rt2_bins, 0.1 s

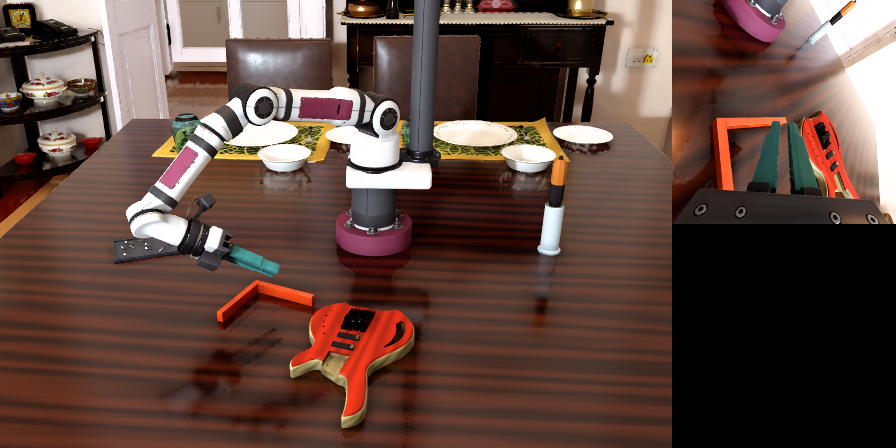R 288 -191 837, -22 83 -51, 57 54 63, 10. Camera 1430 4 1467, -90 -6 -42, -6 100 -1

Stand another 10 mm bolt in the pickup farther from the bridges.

0 121 119 128 126 119 139 223
